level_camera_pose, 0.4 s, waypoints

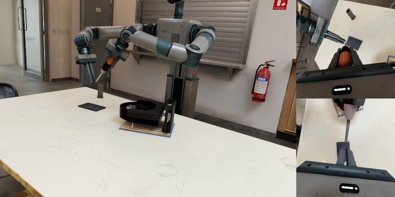R -317 302 1438, 35 90 -26, -64 3 -77, 7. L -229 203 1370, -50 77 40, 86 50 12, 35. Base. Camera 475, 2 26 97, 100 -8 0
R421576609535590474436503423007 L443551593450577540586550512035 B500500500

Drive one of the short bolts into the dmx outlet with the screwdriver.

R421586612529595486412520457009 L460546580456584531588533535025
